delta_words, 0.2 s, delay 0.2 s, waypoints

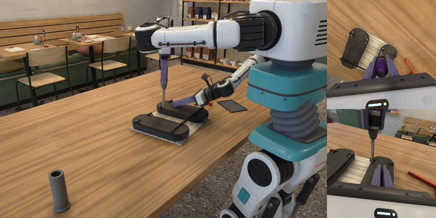R 64 506 1222, -81 44 40, 44 0 90, 7. L 2 384 1206, -1 100 0, -7 0 100, 32. Base. Camera 565, 0 40 92, 100 0 0

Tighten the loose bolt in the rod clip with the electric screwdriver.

R right 1 down 4 away 2 tipaway 0 open 1 L up 4 tipaway 0 close 32 B500500500
